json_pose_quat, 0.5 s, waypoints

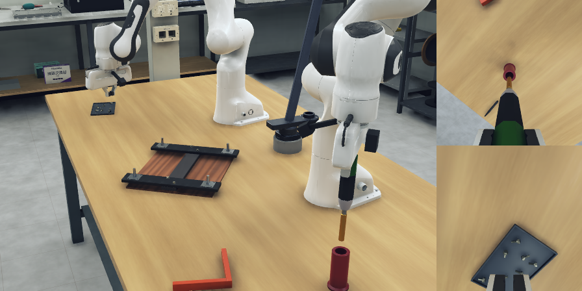R 480 -636 83, 0 0 -100, 93 36 0, 8. L 271 734 295, 2 -1 -100, -70 -72 -1, 30. Camera 908 1616 789, -34 -86 -39, -93 38 -1
{"right": {"position": [0.480, -0.636, 0.083], "rotation": [0.002, 0.568, 0.823, 0.001], "gripper": 0.008}, "left": {"position": [0.271, 0.734, 0.295], "rotation": [0.001, 0.927, -0.376, 0.013], "gripper": 0.030}}

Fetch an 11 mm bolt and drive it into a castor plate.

{"right": {"position": [0.485, -0.669, 0.038], "rotation": [0.002, 0.611, 0.792, -0.001], "gripper": 0.009}, "left": {"position": [0.271, 0.734, 0.296], "rotation": [0.000, 0.927, -0.376, 0.013], "gripper": 0.000}}
